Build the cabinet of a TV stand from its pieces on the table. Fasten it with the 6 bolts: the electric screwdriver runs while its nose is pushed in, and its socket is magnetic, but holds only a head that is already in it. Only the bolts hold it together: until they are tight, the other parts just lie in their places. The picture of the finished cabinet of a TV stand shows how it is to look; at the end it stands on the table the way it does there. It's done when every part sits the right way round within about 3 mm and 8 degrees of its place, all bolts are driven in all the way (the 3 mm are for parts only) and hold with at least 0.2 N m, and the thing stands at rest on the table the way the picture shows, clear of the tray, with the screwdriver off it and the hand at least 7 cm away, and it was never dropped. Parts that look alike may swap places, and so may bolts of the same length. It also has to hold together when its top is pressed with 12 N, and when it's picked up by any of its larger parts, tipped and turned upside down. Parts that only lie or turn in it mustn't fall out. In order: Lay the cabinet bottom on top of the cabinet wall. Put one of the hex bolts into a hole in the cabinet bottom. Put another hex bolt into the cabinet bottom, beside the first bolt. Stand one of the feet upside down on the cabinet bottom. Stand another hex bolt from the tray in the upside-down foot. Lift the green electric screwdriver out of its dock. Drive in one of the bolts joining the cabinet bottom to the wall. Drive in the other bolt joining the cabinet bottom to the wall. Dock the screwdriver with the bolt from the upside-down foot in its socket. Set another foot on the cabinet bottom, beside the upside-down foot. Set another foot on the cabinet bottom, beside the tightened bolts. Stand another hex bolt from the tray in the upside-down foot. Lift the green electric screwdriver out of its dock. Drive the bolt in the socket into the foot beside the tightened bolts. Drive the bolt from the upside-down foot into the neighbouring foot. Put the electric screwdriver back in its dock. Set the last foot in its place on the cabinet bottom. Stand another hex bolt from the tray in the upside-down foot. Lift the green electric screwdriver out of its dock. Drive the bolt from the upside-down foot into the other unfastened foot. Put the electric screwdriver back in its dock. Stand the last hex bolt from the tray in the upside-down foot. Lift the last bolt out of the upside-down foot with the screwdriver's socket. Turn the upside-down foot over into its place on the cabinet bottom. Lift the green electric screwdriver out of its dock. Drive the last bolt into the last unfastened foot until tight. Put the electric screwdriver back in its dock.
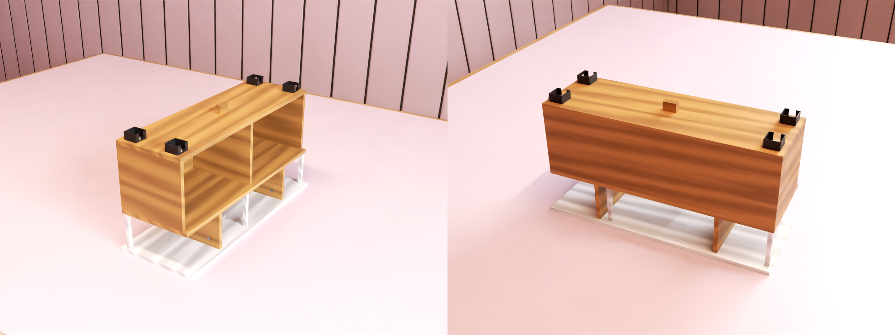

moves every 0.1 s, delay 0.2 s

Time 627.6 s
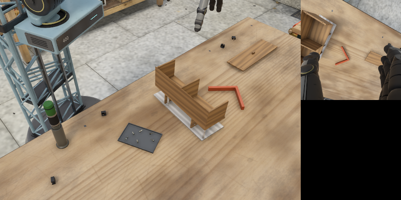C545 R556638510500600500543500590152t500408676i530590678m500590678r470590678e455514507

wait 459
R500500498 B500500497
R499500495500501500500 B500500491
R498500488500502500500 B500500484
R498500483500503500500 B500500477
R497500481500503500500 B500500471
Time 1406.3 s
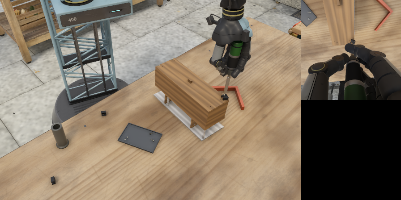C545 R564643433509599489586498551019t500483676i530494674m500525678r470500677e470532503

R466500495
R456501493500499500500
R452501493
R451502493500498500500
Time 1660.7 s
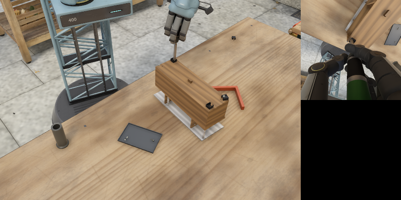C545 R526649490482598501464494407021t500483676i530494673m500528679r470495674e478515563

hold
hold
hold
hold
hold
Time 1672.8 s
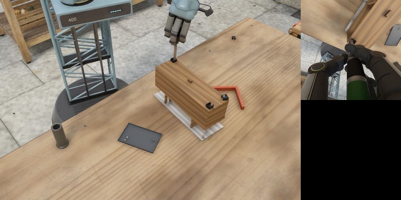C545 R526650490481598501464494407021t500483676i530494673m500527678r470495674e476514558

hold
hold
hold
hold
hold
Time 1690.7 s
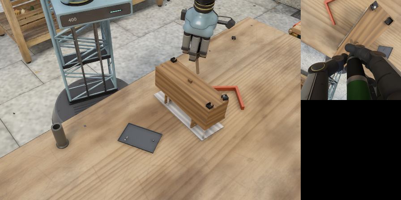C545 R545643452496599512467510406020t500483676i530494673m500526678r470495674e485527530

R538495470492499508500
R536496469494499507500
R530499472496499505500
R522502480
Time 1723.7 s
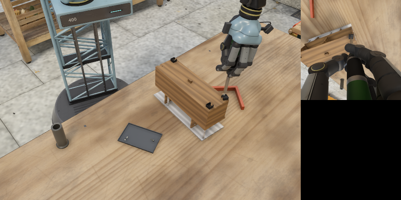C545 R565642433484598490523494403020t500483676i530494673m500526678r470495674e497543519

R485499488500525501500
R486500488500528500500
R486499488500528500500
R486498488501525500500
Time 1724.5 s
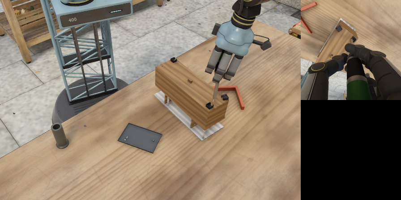C545 R554642424481598501464494407020t500483676i530494673m500526678r470495674e498548513

hold
R500500500
hold
hold
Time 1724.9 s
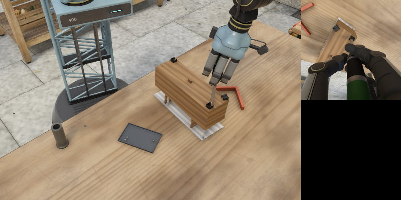C545 R554644424481598502462494407020t500483676i530494673m500526678r470495674e498549512

hold
hold
hold
hold
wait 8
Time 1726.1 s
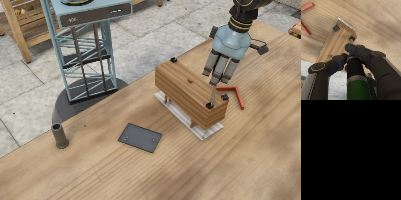C545 R554644424481598501463494407020t500483676i530494673m500526678r470495674e498549512

hold
hold
hold
hold
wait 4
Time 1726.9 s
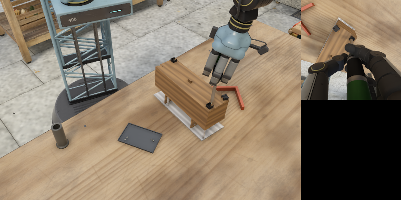C545 R554644424481598501463494407020t500483676i530494673m500526678r470495674e498549512

hold
hold
hold
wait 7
Rt500513495
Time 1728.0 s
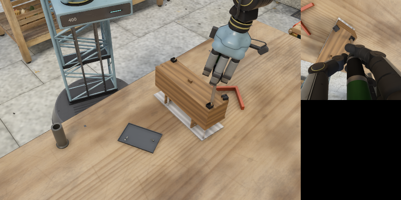C545 R554644424481598501463494407020t500483676i530494673m500526678r470495674e498549512

hold
hold
hold
hold
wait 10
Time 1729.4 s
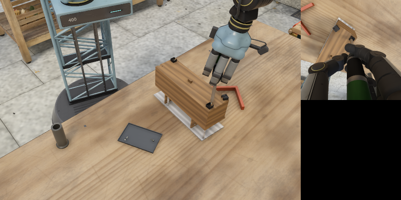C545 R554644424481598501463494407020t500483676i530494673m500526678r470495674e498549512

hold
hold
hold
hold
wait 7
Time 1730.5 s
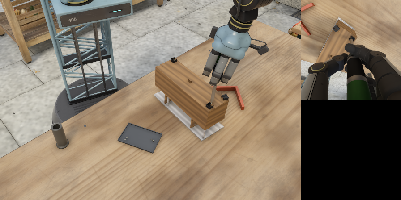C545 R554644424481598501463494407020t500483676i530494673m500526678r470495674e498549512

hold
hold
hold
hold
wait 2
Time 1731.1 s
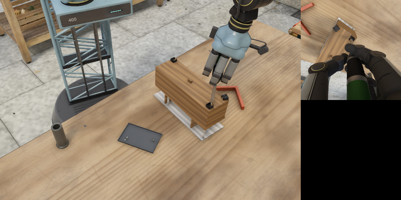C545 R554644424481598501463494407020t500483676i530494673m500526678r470495674e498549512

hold
hold
hold
hold
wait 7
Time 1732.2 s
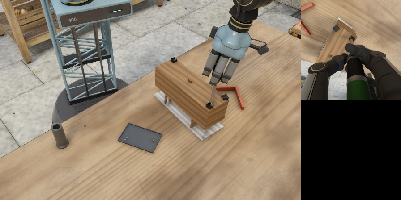C545 R554644424481598501463494407020t500483676i530494673m500526678r470495674e498549512

hold
R499500500
R499501501
R499502501
R500503500
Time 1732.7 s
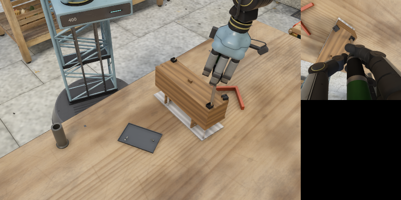C545 R553644424481598501463494407020t500483676i530494673m500526678r470495674e498549512

R499503499
R499503499
R499502500
R499501501
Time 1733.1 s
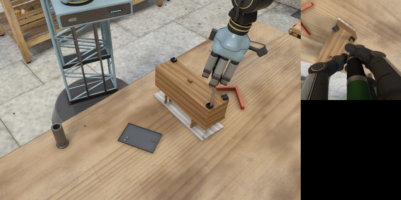C545 R553646424481598501463494407020t500483676i530494673m500526678r470495674e498549512

R499501501
hold
R500500500
R500501500
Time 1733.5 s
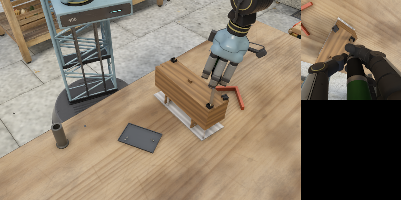C545 R553647424481598501463494407020t500483676i530494673m500526678r470495674e498549512

R500501500
R500500500
R500500499
hold
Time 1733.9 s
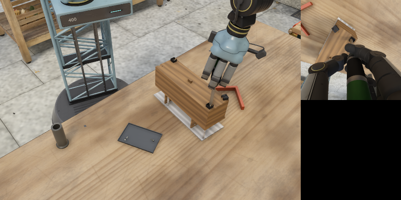C545 R553648424481598502463494407020t500483676i530494673m500526678r470495674e498549512

R500501500
hold
R500501501
hold
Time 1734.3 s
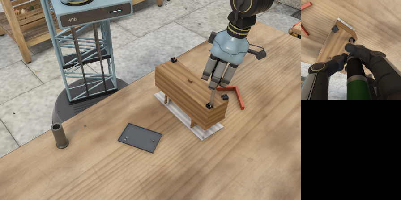C545 R553648424481598502463494407020t500483676i530494673m500526678r470495674e498550512

R499500500
R500500500
hold
R499500500
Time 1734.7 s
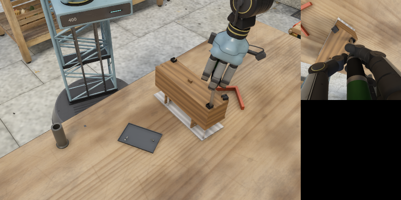C545 R553649424481598502463494407020t500483676i530494673m500526678r470495674e498550512

R499499500
hold
hold
hold
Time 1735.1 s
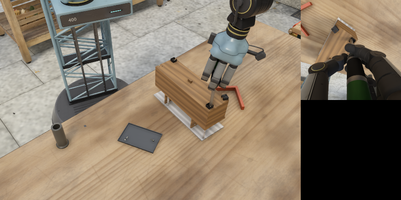C545 R553649424482598501463494407020t500483676i530494673m500526678r470495674e498550512

hold
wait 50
R499502500
R499504500
R500506500
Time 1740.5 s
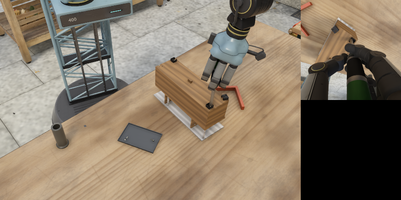C545 R553649424482598501463494407020t500483676i530494673m500526678r470495674e498550512

hold
hold
R499504500
hold
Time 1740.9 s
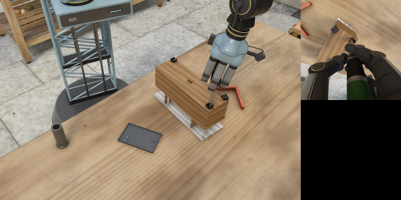C545 R553650424482598501463494407020t500483676i530494673m500526678r470495674e499550512

hold
R500504500
R500505500
hold
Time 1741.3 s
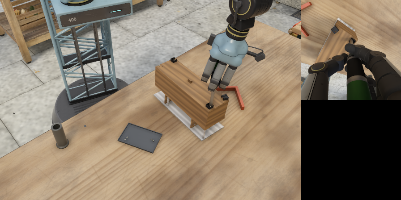C545 R553650424482598501463494407020t500483676i530494673m500526678r470495674e499550512

hold
hold
R499505500
hold
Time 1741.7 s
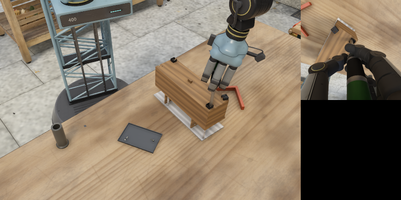C545 R553650424482598501463494407020t500483676i530494673m500526678r470495674e499550512

hold
R500504500
hold
hold
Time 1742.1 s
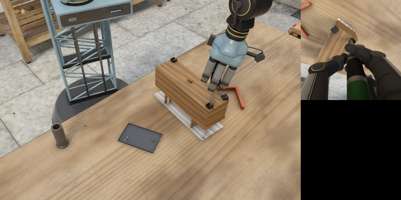C545 R553650424482598501463494407020t500483676i530494673m500526678r470495674e499550512

hold
Re495498494
hold
hold
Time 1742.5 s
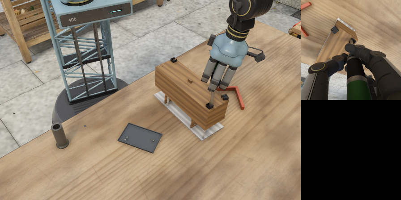C545 R553651424481598501463494407020t500483676i530494673m500526678r470495674e498550511

hold
hold
hold
hold
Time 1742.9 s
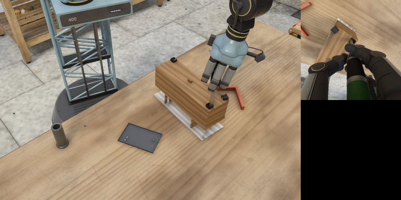C545 R553651424482598501463494407020t500483676i530494673m500526678r470495674e497550510

hold
hold
hold
hold
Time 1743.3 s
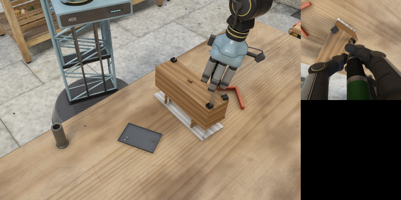C545 R553651424482598501463494407020t500483676i530494673m500526678r470495674e497550510

hold
hold
hold
hold
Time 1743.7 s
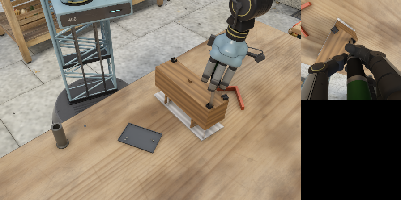C545 R553651424482598501463494407020t500483676i530494673m500526678r470495674e497550510

hold
hold
hold
hold
